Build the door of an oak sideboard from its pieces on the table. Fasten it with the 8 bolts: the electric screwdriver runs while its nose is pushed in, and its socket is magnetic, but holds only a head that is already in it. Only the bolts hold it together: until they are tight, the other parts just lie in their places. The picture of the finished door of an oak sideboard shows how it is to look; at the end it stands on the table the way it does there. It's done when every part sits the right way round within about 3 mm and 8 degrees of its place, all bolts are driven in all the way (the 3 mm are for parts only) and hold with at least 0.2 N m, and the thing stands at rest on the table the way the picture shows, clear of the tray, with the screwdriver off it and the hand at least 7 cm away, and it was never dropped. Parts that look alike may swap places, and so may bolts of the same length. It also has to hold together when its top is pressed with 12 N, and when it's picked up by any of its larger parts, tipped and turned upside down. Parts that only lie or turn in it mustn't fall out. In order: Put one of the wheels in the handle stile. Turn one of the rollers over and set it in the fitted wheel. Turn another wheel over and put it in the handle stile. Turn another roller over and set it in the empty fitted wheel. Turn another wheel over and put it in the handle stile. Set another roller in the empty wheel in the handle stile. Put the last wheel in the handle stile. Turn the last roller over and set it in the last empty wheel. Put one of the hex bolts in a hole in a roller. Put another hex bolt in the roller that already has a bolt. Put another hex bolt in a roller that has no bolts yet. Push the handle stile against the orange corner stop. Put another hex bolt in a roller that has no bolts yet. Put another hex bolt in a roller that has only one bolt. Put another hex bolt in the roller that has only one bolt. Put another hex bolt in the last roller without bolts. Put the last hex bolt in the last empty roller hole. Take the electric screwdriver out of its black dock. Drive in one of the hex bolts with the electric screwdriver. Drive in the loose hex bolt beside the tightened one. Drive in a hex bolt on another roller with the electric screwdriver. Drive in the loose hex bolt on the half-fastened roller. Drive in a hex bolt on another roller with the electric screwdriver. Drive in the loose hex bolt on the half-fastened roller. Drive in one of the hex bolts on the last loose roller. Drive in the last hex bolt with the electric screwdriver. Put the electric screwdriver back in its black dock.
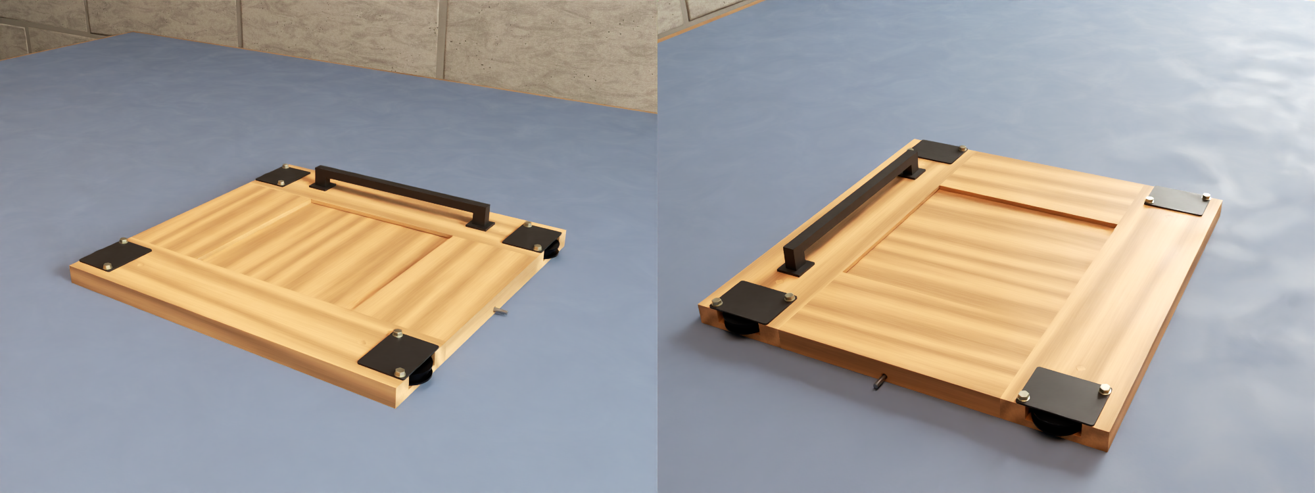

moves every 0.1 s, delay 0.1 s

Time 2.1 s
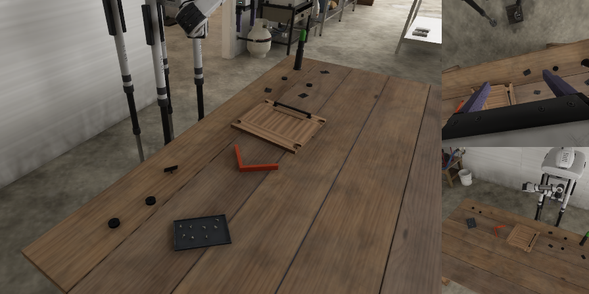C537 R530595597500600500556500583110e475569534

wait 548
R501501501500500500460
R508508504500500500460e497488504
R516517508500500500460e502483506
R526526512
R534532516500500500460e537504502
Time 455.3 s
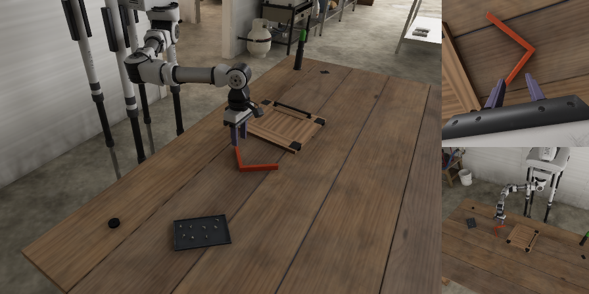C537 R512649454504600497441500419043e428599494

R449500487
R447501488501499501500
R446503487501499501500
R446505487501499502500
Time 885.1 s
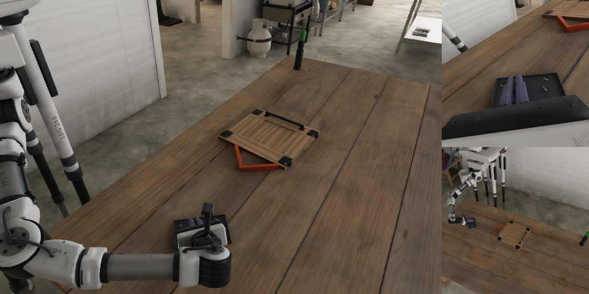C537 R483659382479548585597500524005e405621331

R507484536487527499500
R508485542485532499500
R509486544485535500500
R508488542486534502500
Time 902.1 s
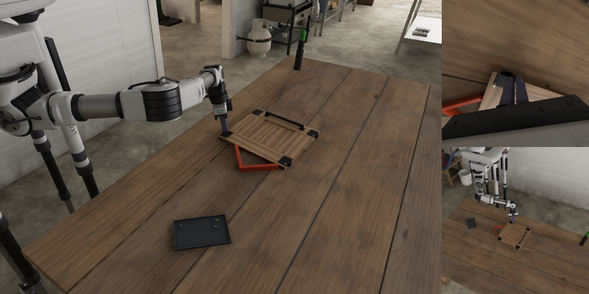C537 R506662493519598501495500600005e465587410

R500502498500463500500
R501502498500464500500
R501502499499464501500
R501502499499463500500
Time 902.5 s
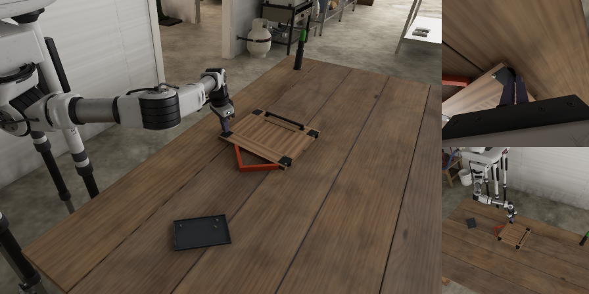C537 R507662492516598512441500581005e465589403

R501502499500470500500
R501502500501484500500
R500501500500495500500
hold
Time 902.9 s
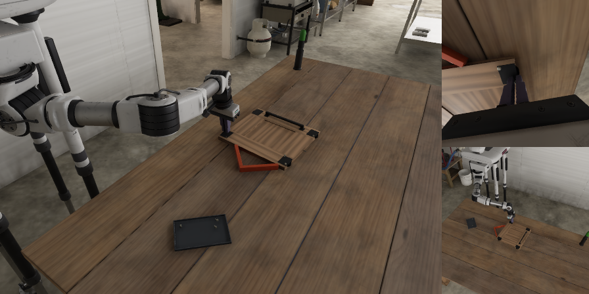C537 R507662492511598516417500556005e465591401

hold
hold
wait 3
R500501501500501501500
R500502501500507501500
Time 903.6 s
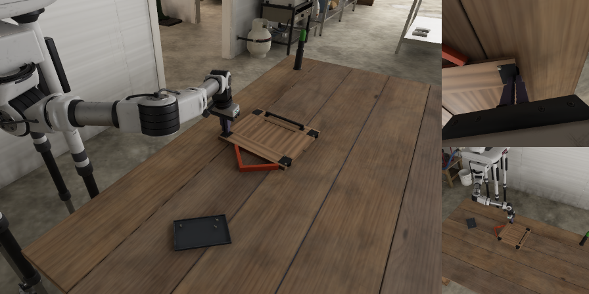C537 R507662492511598516417500556005e465590401

R499502501500515500500
R499502501500519500500
R499502501500520500500
R499502501500520500500
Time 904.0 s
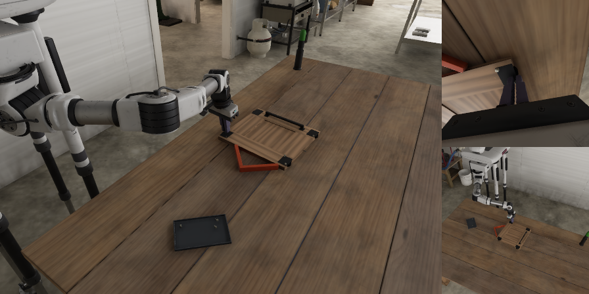C537 R507662492514598513430500571005e465589403

R500502501500521500500
R500502501501521501500
R500502501501521501500
R500502501500520500500
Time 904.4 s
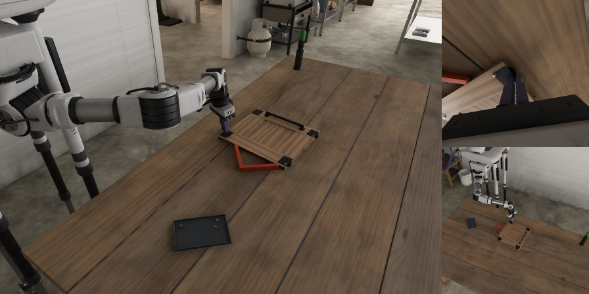C537 R507662493517598509453500588005e465588405

R500502501500520500500
R500502501500521500500
R500502501500521500500
R500502501500521500500
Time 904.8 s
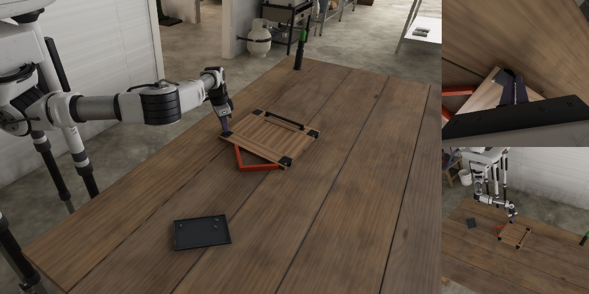C537 R506662493519598504481500598005e465587408

R500502501500520500500
R500502501500520500500
R500502501500521501500
R501502501500521501500
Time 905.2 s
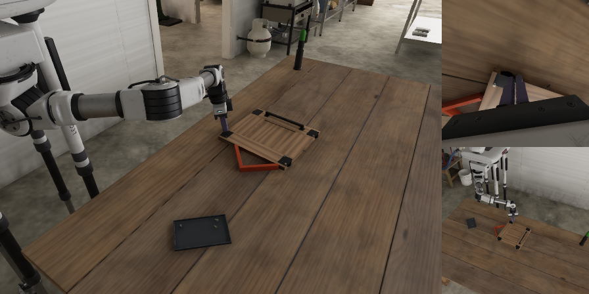C537 R506662494520598498509500600005e465586412

R501502501500521500500
R501502501501520500500
R501502501501520500500
R501502501500521500500
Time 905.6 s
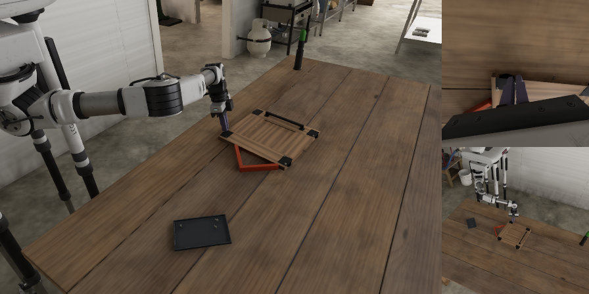C537 R507662494517598493537500593005e465586416

R501502501500521500500
R501502501500521500500
R500502501500520500500
R500502501500520500500
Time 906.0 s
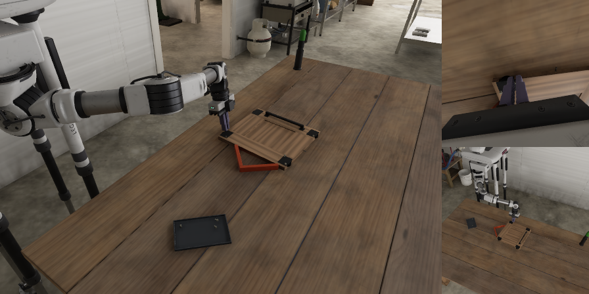C537 R507662494515598488562501578005e465587420

R500502501500520500500
R501502501501521500500
R501502501501521500500
R501502500500521500500
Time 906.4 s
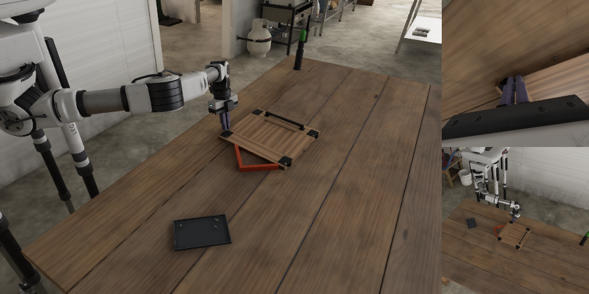C537 R507662495511598484582500558005e465588423

R501502500500520500500
R501502500500520500500
R501502501500521500500
R501502501500521500500
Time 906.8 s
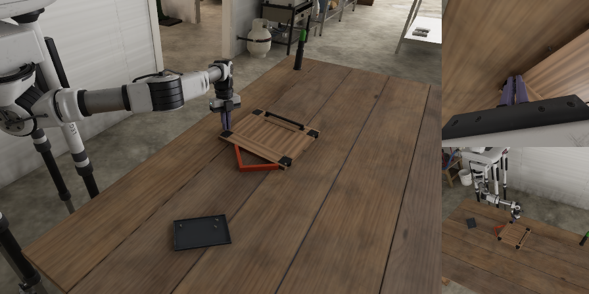C537 R507662495506598481595500533005e465589427

R501502501500521500500
R502502500500520500500
R502502500500520500500
R502502500501521499500
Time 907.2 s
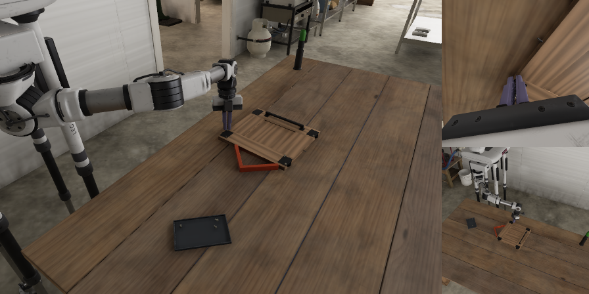C537 R508662495500598480600501504005e464590430

R501501500501521499500
R501502500500521500500
R501502500500520500500
R501501500500520500500
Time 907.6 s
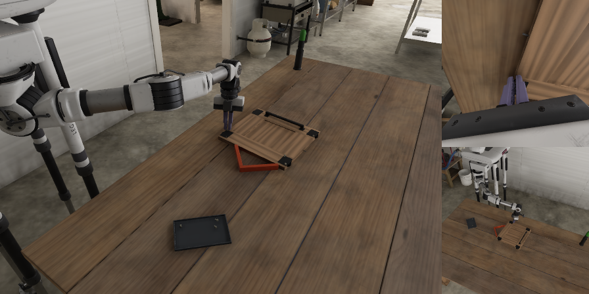C537 R508662495494598481597501475005e464591431

R501501500500520499500
R501501500500521500500
R501502499500521500500
R501502499500521500500
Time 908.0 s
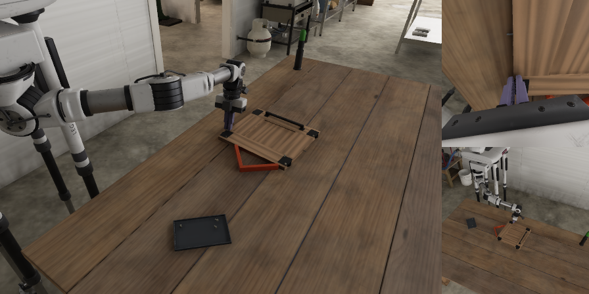C537 R509662495490598483586500449005e464592431

R501502499500520500500
R501502499500520500500
R501502499500520499500
R500502499500521499500
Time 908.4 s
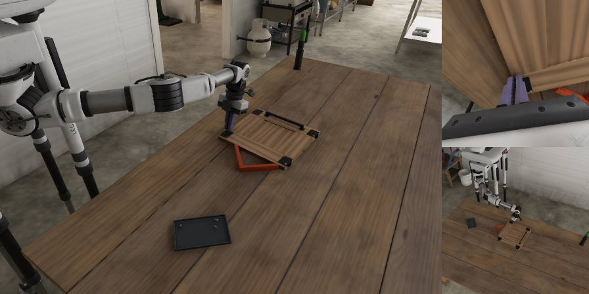C537 R509662495486598486571500429005e464592431

R500502499500521500500
R500502499500520500500
R500502499500520500500
R500502499500520500500
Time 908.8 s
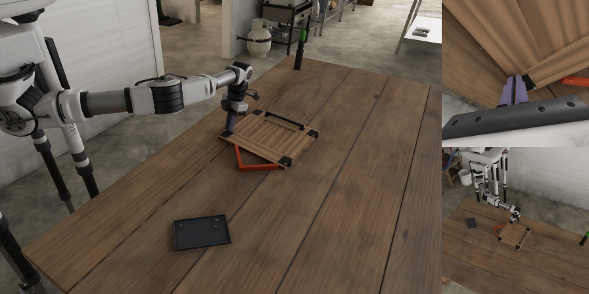C537 R509662494483598491544500410005e464593428

R500502499500521500500
R500502499500521500500
R499502499500520500500
R499502499500520500500
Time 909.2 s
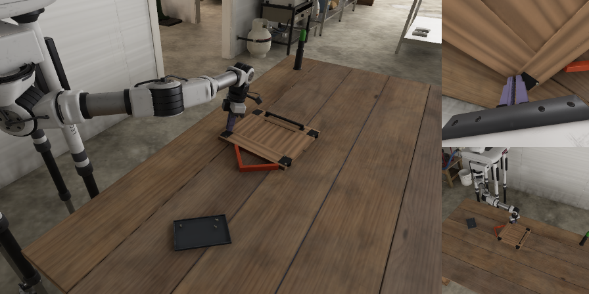C537 R510662494481598497517500401005e465593425

R499502498500520500500
R499502498500521501500
R499502498500521501500
R499502499500520501500
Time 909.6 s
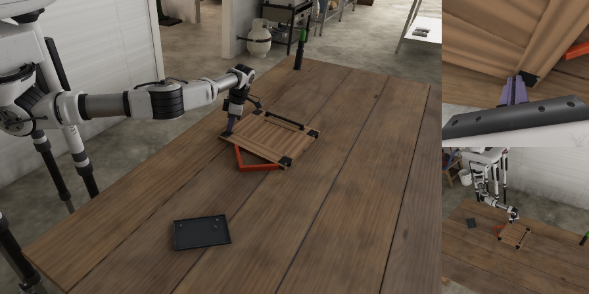C537 R510662493481598502488500401005e465592421

R499502499500520500500
R499502499499520500500
R499502499499520500500
R499502499500520501500
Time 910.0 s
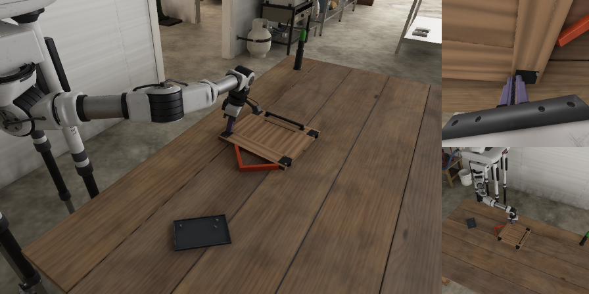C537 R509662493482598507464500407005e466592418

R499502499500521500500
R499502499500521500500
R499502499500520500500
R499502499500520501500
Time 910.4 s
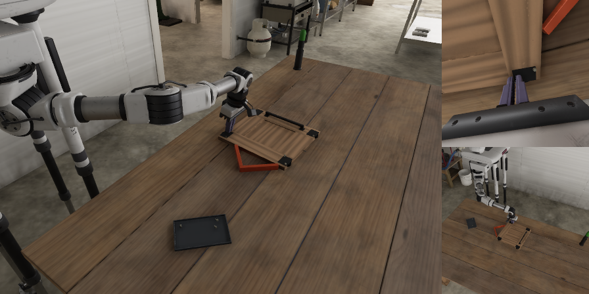C537 R509662492485598513436500423005e466590412

R499502500499520501500
R498502500499520500500
R498502500500521500500
R498502500500521500500
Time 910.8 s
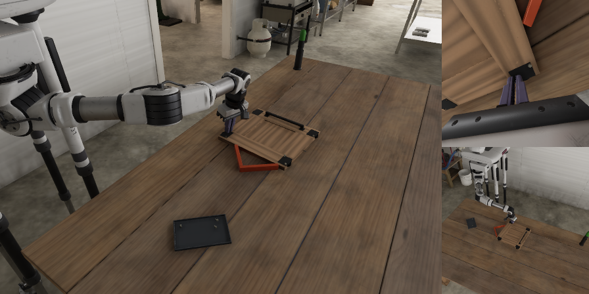C537 R509662492490598516417500444005e465588409

R498502500500520501500
R498502500500520500500
R498502500500520500500
R498502500500520501500
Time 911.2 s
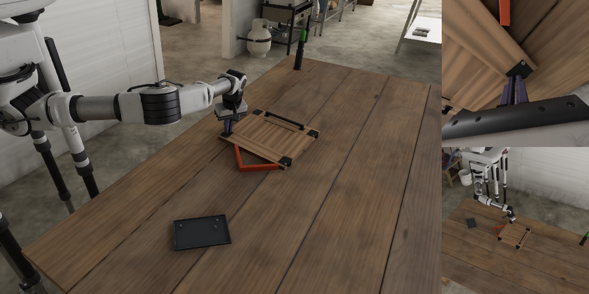C537 R508663492495598518404500470005e465586406

R498502500500520501500
R498502500500520501500
R498502500500520500500
R499502500500513500500
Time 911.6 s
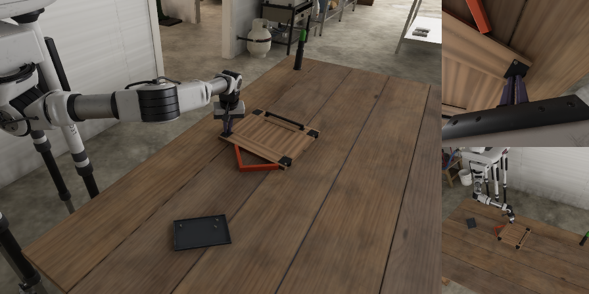C537 R508663492500598519400500498005e464583404

hold
R499502500500501501500
hold
hold
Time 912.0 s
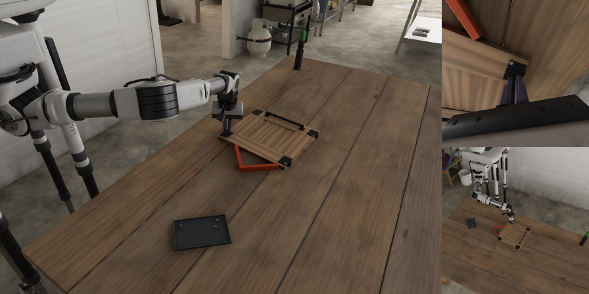C537 R508663492501598520400500507005e464582404

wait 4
R500501500
R500500500
R500499501
R499498501
hold
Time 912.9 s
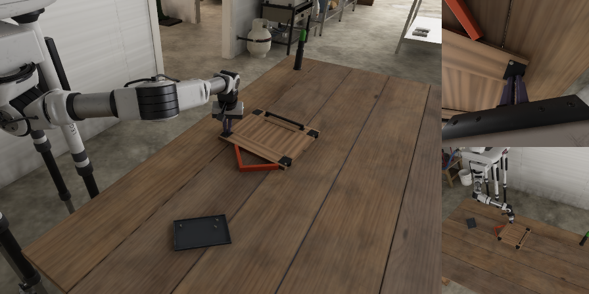C537 R508662492501598519400500507005e464582404

R500498501500500500500
hold
R500499500
hold
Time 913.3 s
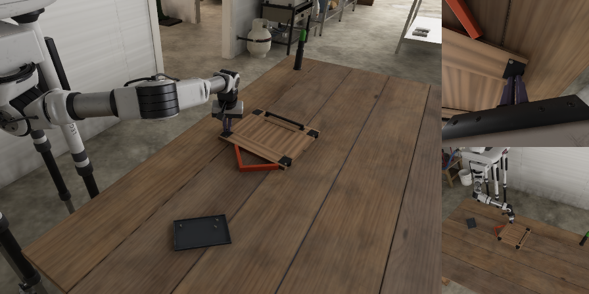C537 R508662492501598519400500507005e464582405

hold
hold
hold
hold
R500500500500495500500
